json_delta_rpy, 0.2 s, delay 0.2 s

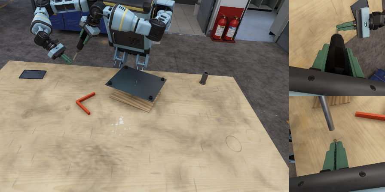R 451 -256 139, 0 80 -60, 100 0 0, 2. L 450 -143 316, 0 -50 -87, -42 -79 45, 33. Base. Camera 1400 411 837, -75 -13 -65, -25 96 10

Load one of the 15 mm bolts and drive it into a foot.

{"right": {"grip": 0.00}, "left": {"position": {"x": -0.1, "y": -3.0, "z": -5.8}, "grip": 0.00}}
